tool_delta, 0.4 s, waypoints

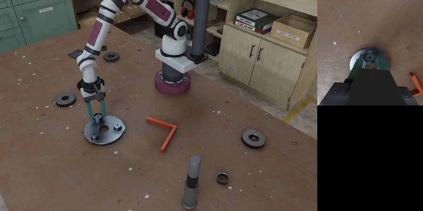R -241 720 784, 0 100 0, 90 0 43, 37. Camera 758, 0 65 76, 100 0 0

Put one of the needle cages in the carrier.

R499501511500500500463
